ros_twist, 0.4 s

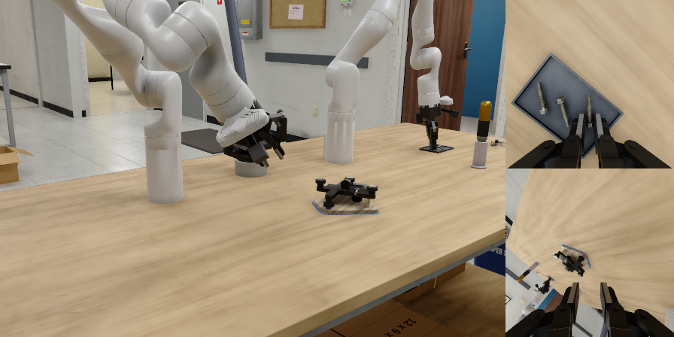R 480 -326 962, -18 69 -70, -56 -66 -50, 26. L 164 719 790, 13 12 -99, 69 -73 0, 11. Camera 1216 -934 1189, -76 59 -26, 61 79 0

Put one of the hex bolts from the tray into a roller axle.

right_twist: {linear: {x: 0.000, y: 0.000, z: 0.000}, angular: {x: 0.00, y: 0.00, z: 0.00}}
right_gripper: {position: 0.026}
left_twist: {linear: {x: -0.001, y: -0.001, z: 0.023}, angular: {x: 0.00, y: 0.00, z: 0.00}}
left_gripper: {position: 0.000}
